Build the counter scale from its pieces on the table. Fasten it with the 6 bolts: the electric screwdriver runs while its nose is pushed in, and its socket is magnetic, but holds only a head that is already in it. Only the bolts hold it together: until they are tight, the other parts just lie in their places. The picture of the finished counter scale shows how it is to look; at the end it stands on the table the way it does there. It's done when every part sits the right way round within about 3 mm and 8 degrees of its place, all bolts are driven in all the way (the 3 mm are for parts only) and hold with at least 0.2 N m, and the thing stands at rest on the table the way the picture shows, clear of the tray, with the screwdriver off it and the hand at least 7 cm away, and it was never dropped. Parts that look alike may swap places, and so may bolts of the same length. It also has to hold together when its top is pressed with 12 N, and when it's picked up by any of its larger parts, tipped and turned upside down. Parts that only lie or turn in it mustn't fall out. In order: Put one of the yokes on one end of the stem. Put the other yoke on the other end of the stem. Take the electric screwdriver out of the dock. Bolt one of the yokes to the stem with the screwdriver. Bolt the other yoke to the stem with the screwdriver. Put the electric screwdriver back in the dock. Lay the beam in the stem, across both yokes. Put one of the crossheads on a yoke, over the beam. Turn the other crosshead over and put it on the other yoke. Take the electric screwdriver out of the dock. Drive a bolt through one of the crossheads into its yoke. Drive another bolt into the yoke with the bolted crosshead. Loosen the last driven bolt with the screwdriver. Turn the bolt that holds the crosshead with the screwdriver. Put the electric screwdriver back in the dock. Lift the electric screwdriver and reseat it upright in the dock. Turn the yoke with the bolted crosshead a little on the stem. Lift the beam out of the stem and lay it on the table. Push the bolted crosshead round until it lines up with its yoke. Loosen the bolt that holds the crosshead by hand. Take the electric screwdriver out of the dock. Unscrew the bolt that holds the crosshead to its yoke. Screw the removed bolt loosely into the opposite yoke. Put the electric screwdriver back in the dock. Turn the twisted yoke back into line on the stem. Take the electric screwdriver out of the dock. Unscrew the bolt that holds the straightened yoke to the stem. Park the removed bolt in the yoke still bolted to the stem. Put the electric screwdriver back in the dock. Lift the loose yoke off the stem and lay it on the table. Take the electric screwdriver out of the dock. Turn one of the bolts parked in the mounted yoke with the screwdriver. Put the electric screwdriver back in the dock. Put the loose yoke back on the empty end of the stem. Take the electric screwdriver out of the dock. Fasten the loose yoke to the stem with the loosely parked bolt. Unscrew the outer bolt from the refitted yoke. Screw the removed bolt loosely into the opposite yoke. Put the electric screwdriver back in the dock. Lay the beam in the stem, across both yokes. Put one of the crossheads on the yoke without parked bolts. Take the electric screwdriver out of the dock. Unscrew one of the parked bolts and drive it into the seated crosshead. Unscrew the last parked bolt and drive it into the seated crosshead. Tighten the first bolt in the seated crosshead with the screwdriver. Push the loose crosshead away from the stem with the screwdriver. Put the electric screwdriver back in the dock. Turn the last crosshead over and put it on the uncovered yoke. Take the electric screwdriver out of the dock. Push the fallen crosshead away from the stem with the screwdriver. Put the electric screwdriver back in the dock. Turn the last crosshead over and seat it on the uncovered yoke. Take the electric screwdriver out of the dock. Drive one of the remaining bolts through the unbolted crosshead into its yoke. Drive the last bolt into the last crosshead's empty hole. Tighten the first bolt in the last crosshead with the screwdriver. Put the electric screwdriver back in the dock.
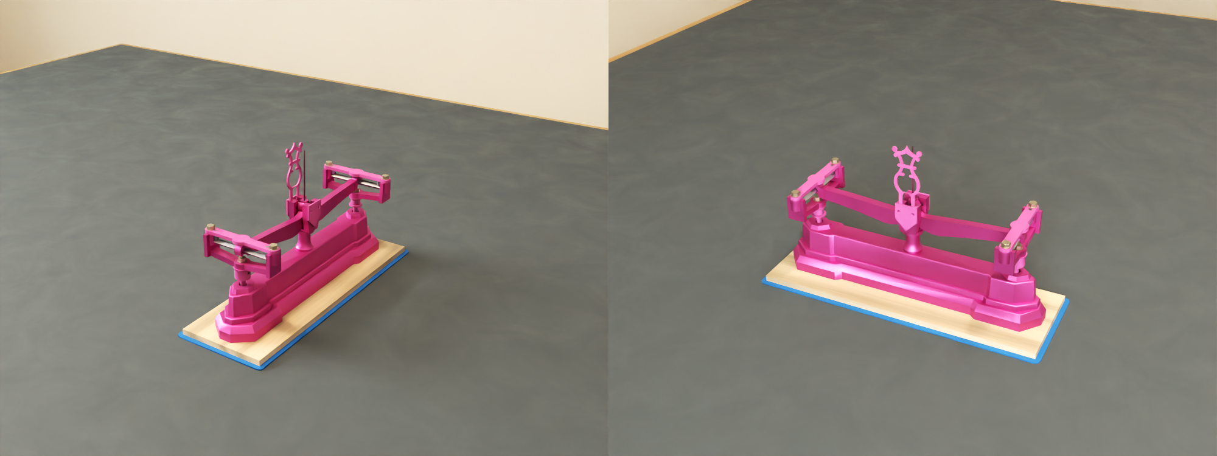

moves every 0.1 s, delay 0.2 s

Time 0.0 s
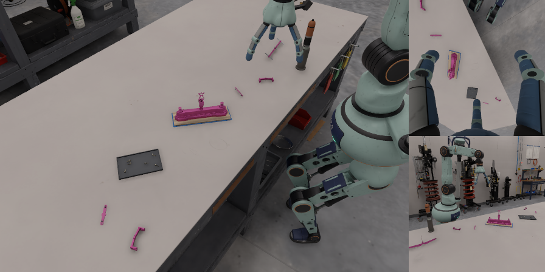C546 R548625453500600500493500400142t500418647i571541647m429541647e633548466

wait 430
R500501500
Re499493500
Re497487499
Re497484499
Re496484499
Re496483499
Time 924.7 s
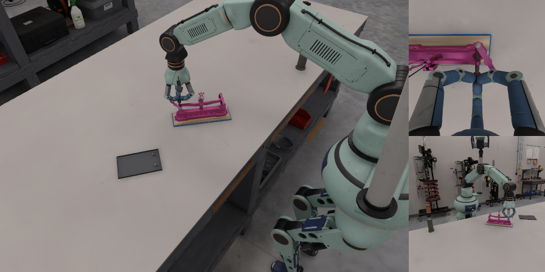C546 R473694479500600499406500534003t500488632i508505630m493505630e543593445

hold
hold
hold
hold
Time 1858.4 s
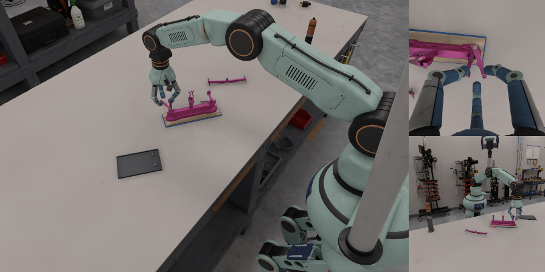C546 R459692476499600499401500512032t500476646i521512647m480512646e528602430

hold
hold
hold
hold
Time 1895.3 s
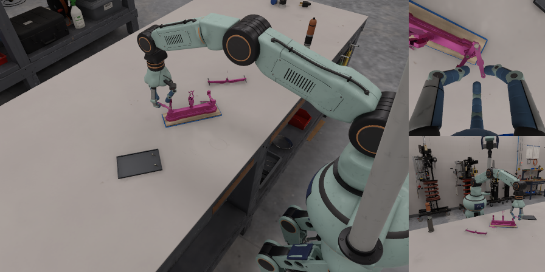C546 R456692474499600500402499478032t500476647i521512647m480512646e526604428

R501501501500502500500
R501501501i498499499
R501500501500501500500
R501500501
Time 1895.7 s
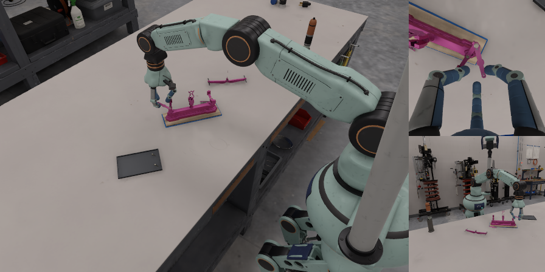C546 R456692474500600500402500481032t500476647i521512647m480512646e526605429

hold
hold
Ri497497499
hold
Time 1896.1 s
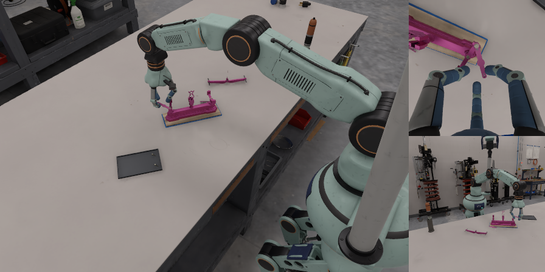C546 R456692474500600500402500481032t500476647i522513647m480512646e526605429

hold
Ri496497499
hold
hold
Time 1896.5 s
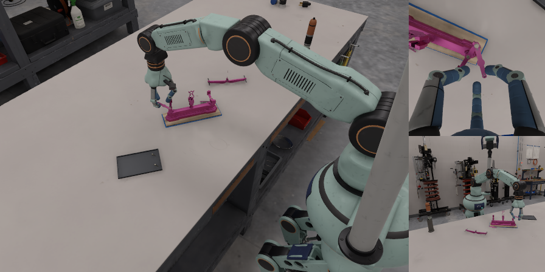C546 R456692474500600500402500481032t500476647i522513647m480512646e526605429

Ri496496499
hold
hold
hold
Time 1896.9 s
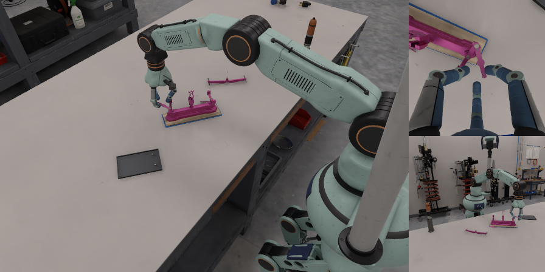C546 R456692474500600500402500481032t500476647i521513647m480512646e526605429

hold
Ri496496498
hold
hold
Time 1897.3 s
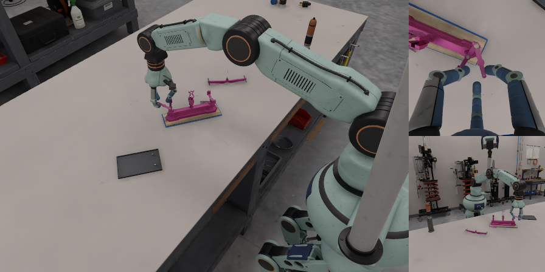C546 R456692474500600500402500481032t500476647i521512647m480512646e526605429

hold
Ri496496498
hold
hold
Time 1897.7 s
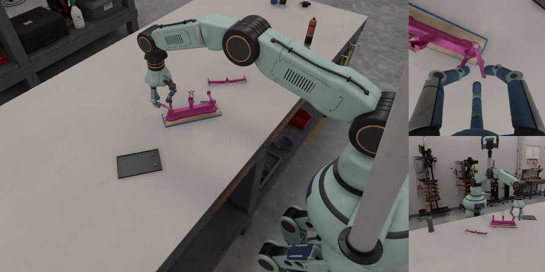C546 R456692474500600500402500481032t500476647i521512647m480512646e526605429

hold
hold
hold
hold
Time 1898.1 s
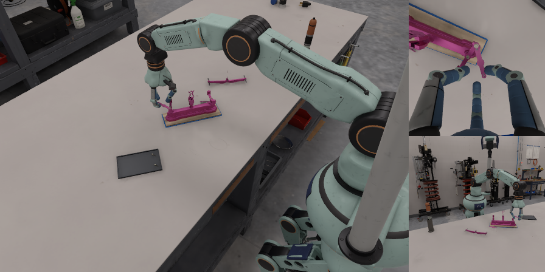C546 R456692474500600500402500481032t500476647i521512647m480512646e526605429

hold
hold
hold
hold
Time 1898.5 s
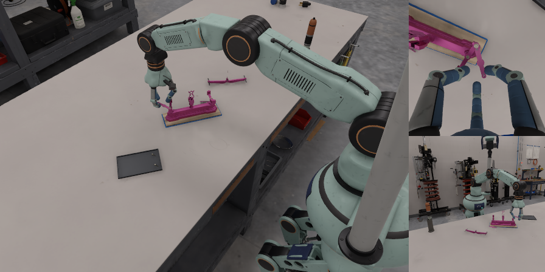C546 R456692474500600500402500481032t500476647i521512647m480512646e526605429

Ri495496498
hold
hold
hold
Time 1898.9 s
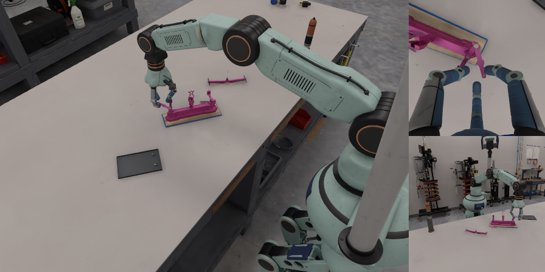C546 R456692474500600500402500481032t500476647i521512647m480512646e526605429

hold
hold
hold
hold
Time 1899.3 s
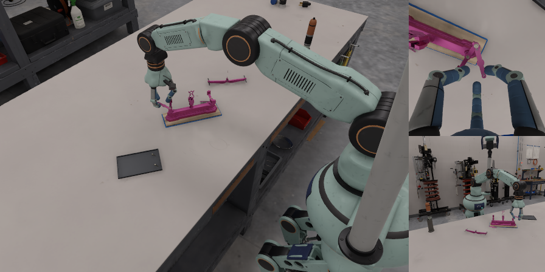C546 R456692474500600500402500481032t500476647i521512647m480512646e526605429

hold
hold
hold
hold
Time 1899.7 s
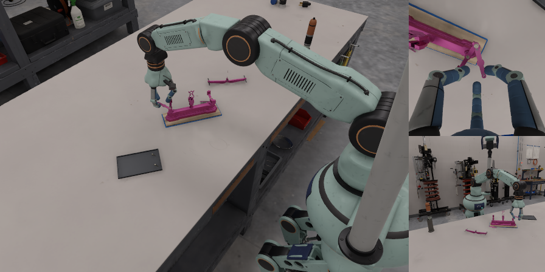C546 R456692474500600500402500481032t500476647i521512647m480512646e526605429

hold
hold
R501500501500501500500
hold
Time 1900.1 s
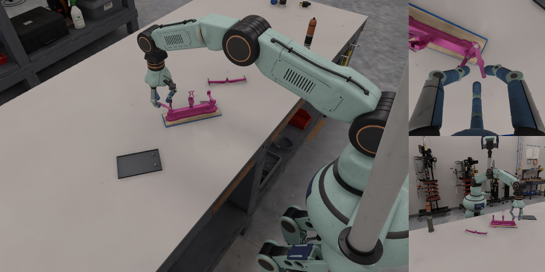C546 R456692474500600500402500481032t500476647i521512647m480512646e526605429

R501500501500501500500
R501500501500502500500
R501500501500502500500
R501500502
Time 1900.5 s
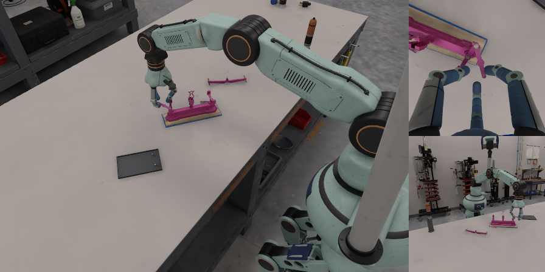C546 R456692474500600500401500483032t500476647i521512647m480512646e526605429

R501500502500501500500
hold
hold
Ri495495497
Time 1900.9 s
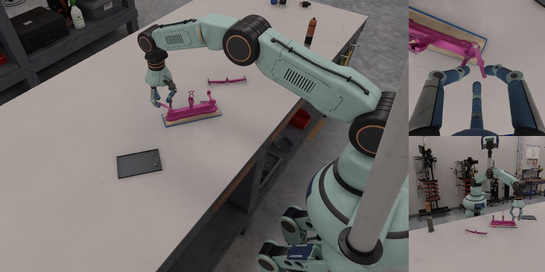C546 R456692475500600500401500485032t500476647i521512647m480512646e526605429

hold
hold
hold
Ri494495498
